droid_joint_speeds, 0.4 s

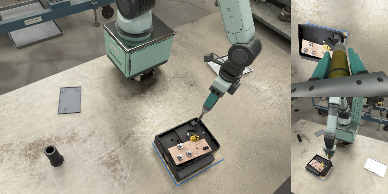R joints -7 32 2 109 -9 42 0, 448 13 219, -3 -10 -99, -26 96 -9, 42. Camera 662 -489 829, -46 40 -80, 57 82 8

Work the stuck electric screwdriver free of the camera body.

[-0.01, 0.00, 0.00, 0.00, 0.01, 0.00, 0.02, 0.98]
